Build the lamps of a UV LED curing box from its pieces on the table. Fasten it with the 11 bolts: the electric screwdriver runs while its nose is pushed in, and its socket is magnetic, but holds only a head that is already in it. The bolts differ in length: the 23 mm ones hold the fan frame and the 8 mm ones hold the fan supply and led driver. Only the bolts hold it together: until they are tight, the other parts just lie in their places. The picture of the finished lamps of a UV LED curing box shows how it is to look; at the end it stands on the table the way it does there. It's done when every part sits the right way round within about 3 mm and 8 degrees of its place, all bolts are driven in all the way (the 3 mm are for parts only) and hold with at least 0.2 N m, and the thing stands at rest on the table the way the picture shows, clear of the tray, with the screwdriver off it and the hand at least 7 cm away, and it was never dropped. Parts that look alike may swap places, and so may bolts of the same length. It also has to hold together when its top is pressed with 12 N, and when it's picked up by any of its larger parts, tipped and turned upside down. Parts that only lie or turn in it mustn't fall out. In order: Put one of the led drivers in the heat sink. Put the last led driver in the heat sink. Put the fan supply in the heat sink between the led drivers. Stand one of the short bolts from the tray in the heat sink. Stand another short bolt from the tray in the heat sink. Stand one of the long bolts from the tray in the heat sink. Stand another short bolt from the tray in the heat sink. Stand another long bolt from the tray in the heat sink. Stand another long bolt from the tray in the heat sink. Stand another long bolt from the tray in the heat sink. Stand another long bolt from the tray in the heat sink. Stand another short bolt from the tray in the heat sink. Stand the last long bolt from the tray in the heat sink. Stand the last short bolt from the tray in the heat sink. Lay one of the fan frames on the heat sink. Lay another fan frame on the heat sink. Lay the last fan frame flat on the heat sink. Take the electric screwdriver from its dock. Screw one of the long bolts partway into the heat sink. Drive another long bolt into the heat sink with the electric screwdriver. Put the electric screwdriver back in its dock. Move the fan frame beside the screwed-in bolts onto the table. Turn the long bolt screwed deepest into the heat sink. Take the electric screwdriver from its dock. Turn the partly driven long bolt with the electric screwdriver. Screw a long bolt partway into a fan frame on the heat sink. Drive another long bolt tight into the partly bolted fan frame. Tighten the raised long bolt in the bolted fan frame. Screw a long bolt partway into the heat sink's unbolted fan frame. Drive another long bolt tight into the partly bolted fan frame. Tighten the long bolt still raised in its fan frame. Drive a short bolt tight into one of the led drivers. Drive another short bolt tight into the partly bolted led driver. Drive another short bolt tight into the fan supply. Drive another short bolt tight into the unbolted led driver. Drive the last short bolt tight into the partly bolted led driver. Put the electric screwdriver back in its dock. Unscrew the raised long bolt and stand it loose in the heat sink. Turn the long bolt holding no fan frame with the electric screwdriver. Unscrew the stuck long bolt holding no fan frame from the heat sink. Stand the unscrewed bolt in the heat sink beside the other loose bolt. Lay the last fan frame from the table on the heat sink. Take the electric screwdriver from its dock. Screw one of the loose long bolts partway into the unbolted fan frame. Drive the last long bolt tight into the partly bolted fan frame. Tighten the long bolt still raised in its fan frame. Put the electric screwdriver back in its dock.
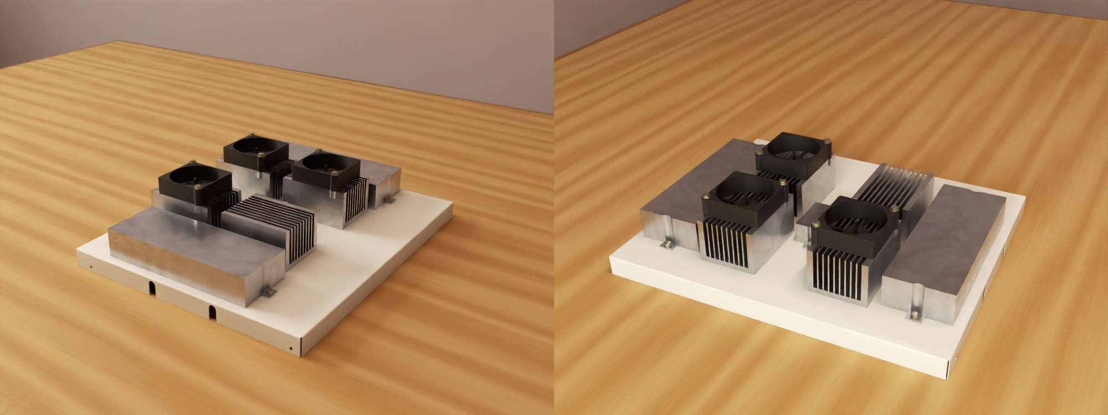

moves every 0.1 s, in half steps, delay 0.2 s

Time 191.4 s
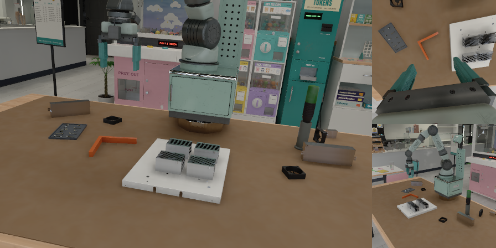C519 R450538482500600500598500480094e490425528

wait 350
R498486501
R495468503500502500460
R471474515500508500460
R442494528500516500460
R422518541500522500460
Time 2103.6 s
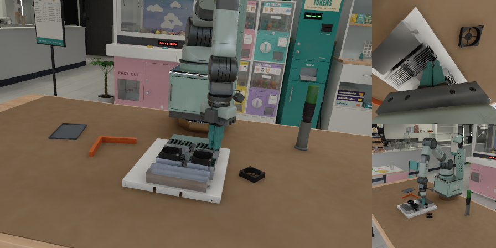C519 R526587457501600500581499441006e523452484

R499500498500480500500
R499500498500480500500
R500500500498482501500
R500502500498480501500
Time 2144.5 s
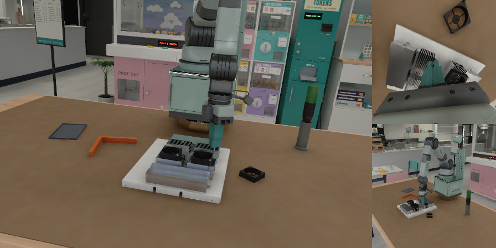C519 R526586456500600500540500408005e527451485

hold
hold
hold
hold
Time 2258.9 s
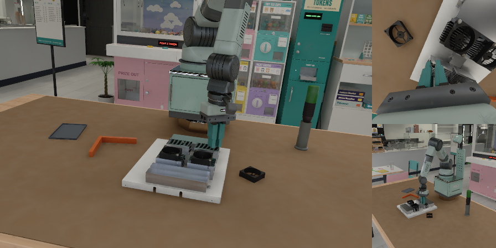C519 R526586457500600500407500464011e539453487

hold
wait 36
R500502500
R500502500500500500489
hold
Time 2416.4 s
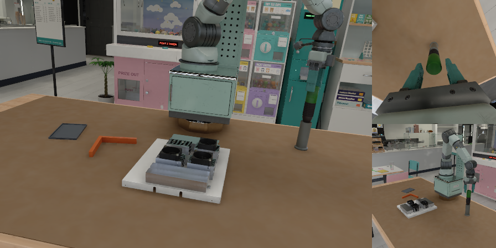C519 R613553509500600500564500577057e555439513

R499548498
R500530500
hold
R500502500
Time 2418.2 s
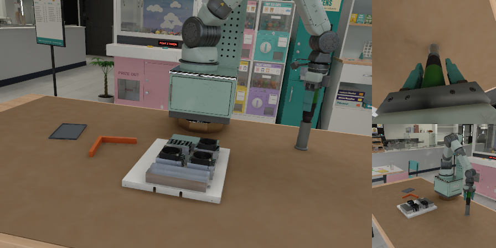C519 R614567509500600500564500577057e562445510

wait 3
R499500498500500500460
R499500498500500500460
R500500500500500500460
hold
R500500500500500500460
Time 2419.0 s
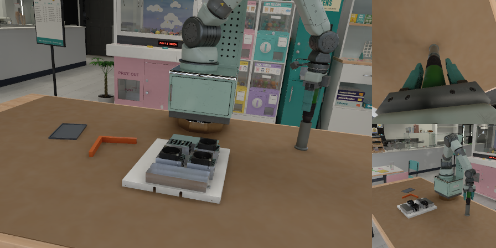C519 R613567509500600500564500577048e562445510

hold
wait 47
R500490500
R500470500
R502442499
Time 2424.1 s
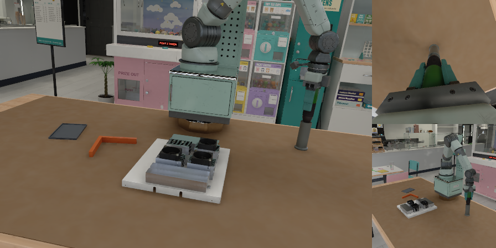C519 R613567509500600500564500577037e561445510

R504416499
R503400501
R502392503
R488398496500504500500
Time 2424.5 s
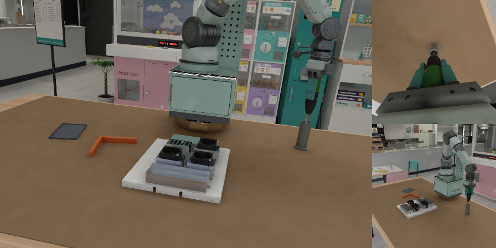C519 R614552509500600500564500577037e554438514

R460418481500508500500
R434448467500514500500
R414468459500518500500
R404482459500522500500
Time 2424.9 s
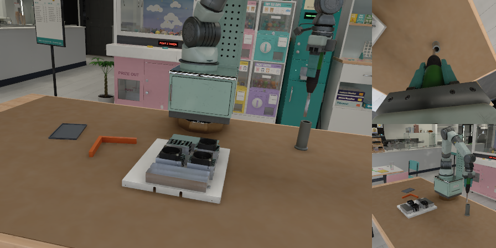C519 R607535506500600500568500573037e541429520

R401490458500522500500
R401492458498524501500
R397492459499524503500
R394492461501526502500
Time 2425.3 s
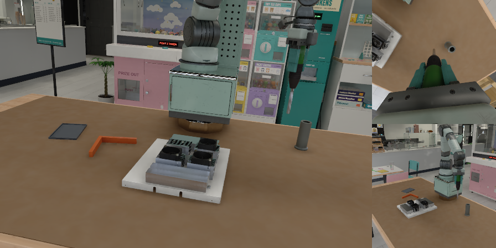C519 R587533497500600500579500562037e529424527

R393494464500528500500
R395496467500530500500
R395498467498530501500
R396500469498530501500
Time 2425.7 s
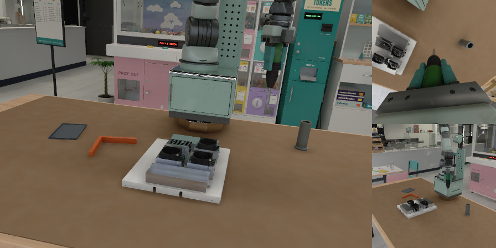C519 R565532490500600500589500545037e522420535

R395500470500532500500
R395502470501534502500
R395506467501534502500
R397508466498534501500
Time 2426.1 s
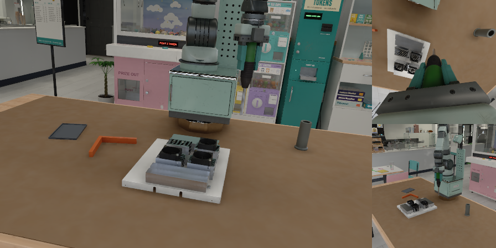C519 R543532483500600500597500523037e517419539

R398510463500534500500
R400512464500532500500
R403514464501530502500
R407518467499528503500
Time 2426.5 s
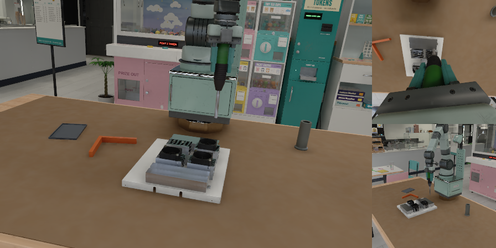C519 R522535476501600500600499499037e513420535

R423520468498524501500
R439522474500518500500
R462526483500512500500
R478526493
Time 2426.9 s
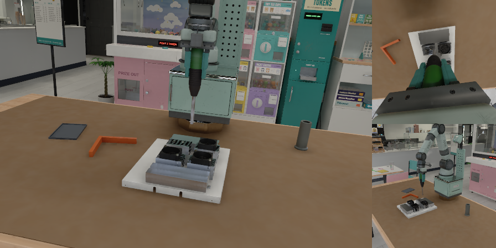C519 R505539470500600500598500482037e508422527

R494516499
R497508499
R500504500
R501504502
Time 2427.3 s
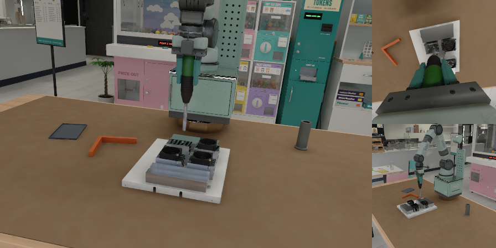C519 R503544469500600500598500480037e506424523

R503504501
hold
R500500500
hold
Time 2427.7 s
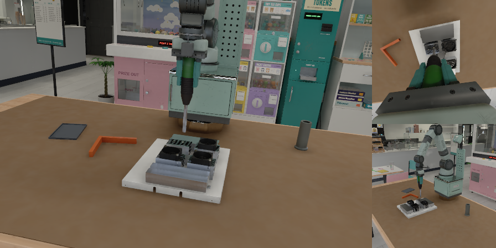C519 R503545469500600500598500480037e506424522

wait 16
R500502500
R499510498
R497518499
R499520498
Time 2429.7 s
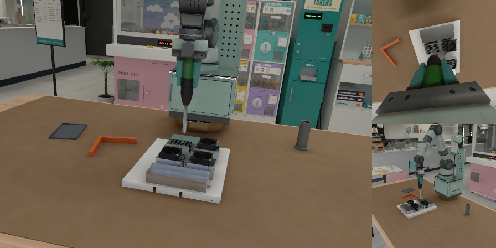C519 R503546469500600500598500480037e506425521

R499520498
R499518498
R499514498
R500512500
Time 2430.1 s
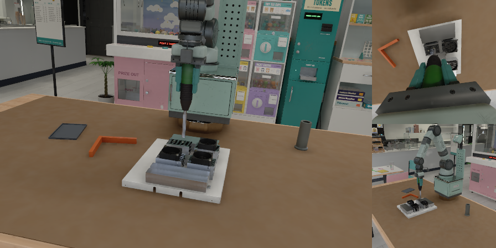C519 R502550469500600500598500480037e505426517

R500508500
R500506500
R500504500500502500500
R500506500
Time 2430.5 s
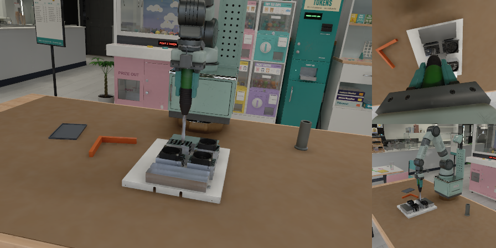C519 R502553468500600500598500480037e504427515

R501510502
R501510502
hold
R500508500
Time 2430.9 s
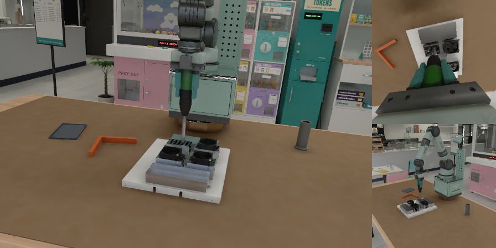C519 R502554468500600500598500479037e505428515

hold
R500506500
hold
hold
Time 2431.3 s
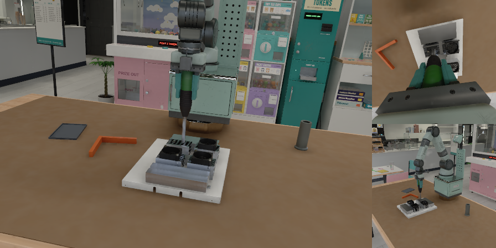C519 R502554469501600501598500479037e504428514

hold
hold
hold
hold
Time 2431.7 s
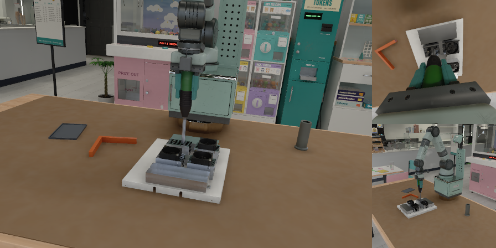C519 R502554469500600500598500479037e504428514

hold
hold
hold
hold
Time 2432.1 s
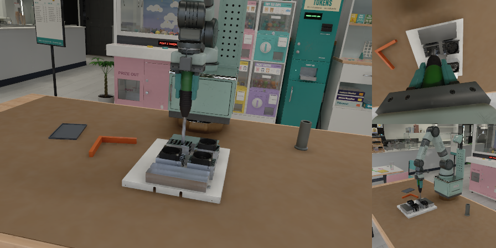C519 R502554469500600500598500479037e504428514

R500490500
R502470499
R509448499
R522426500
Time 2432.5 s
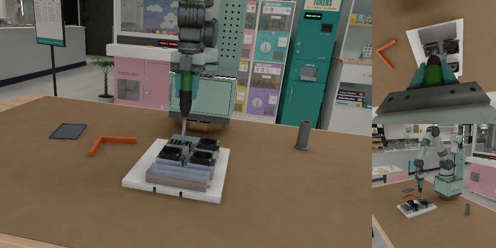C519 R502553469500600500598500479037e505427516

R543426502
R562440506
R562470509
R546494507
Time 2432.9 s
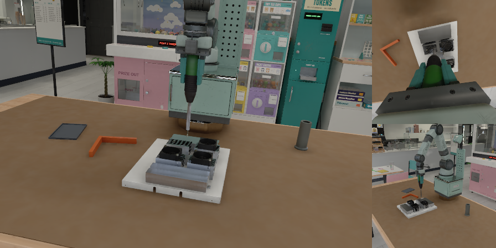C519 R509540469500600500598500479037e510422527

R523508506
R509508503
R503506501
R500504500
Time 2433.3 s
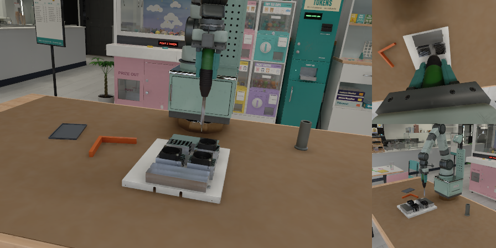C519 R517539470500600500598500479037e511422528

R500504500
R500504500
R500502500
hold
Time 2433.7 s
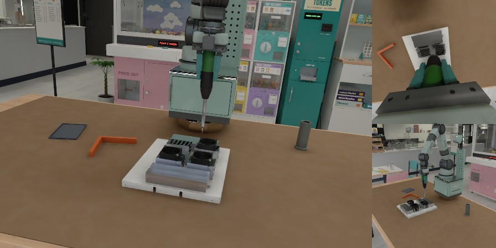C519 R517540471500600500598500479037e511422527

hold
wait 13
R500500500
R498504501
R499508503500498500500
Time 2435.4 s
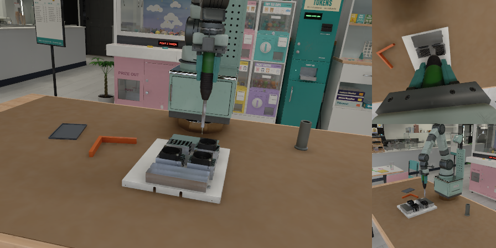C519 R517540471500600500598500479037e511422526

R499508503
R500508500
R500510500
R500510500
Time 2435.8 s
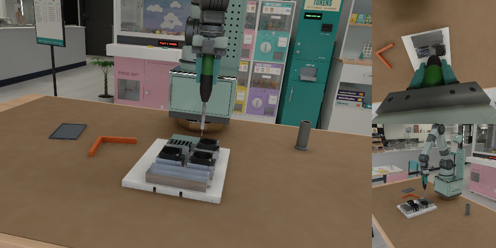C519 R517543471500600500598500480037e511423525

R500510500
R500508500
R503508501
R503508501
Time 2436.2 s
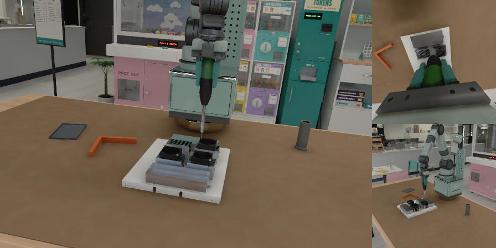C519 R517545471500600500598500480037e511424523

R503510501
R502510499
R500508500
R500506500
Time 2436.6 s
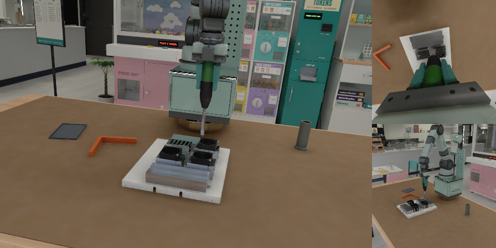C519 R517548471500600500598500480037e511425521

R500498500
hold
hold
hold
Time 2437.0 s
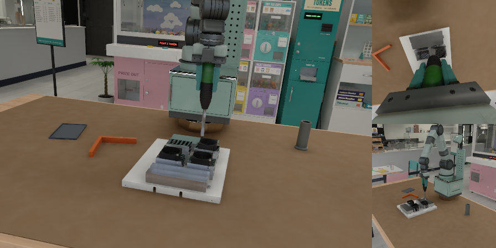C519 R517548471500600500598500480037e511425521

R500498500
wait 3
R500500500
hold
R499500498
hold
R497498499
R497500499
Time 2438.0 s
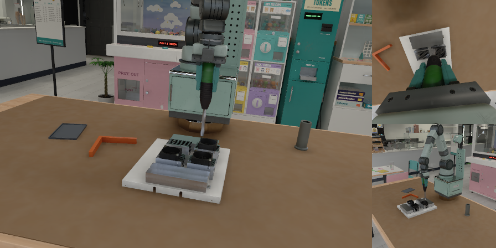C519 R517548471500600500598500480037e511425521

R496500498
hold
hold
hold
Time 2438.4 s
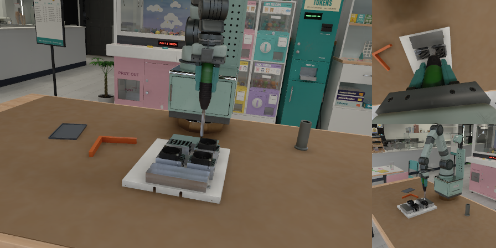C519 R517548470500600500598500480037e511425520

R500498500
hold
R503500501
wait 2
R500498500
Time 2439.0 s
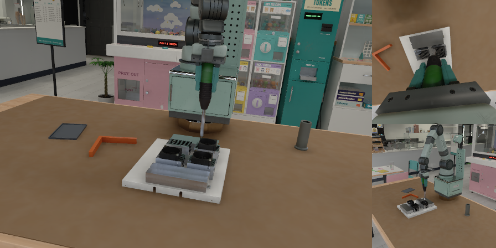C519 R517548471500600500598500480037e511425520

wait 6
Re509500499
hold
hold
hold
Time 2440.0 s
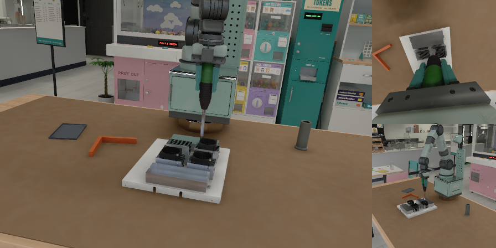C519 R517548471500600500598500480037e511425520

hold
R500500500
hold
R500502500
R500504500
R500506500
R500508500
R500508500
hold
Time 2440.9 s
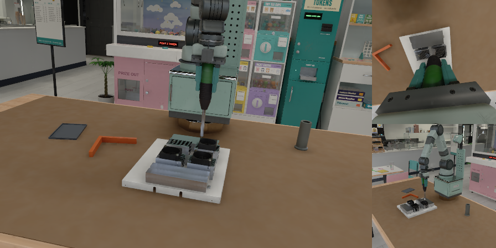C519 R517548471500600500598500480037e511425520

hold
hold
hold
hold
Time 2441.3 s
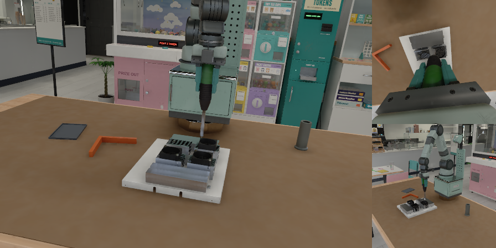C519 R517549471500600500598500480037e511425520

hold
hold
hold
hold
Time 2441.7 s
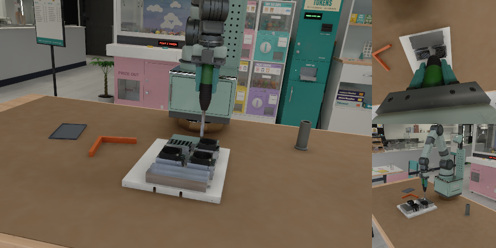C519 R517549471500600500598500480037e511425520

hold
hold
hold
hold
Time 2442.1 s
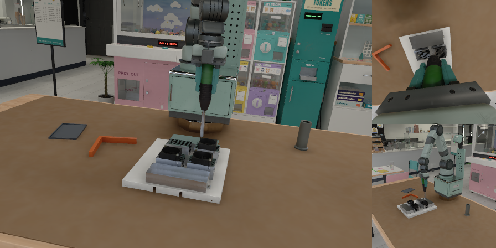C519 R517549471500600500598500480037e511425520

hold
hold
hold
hold
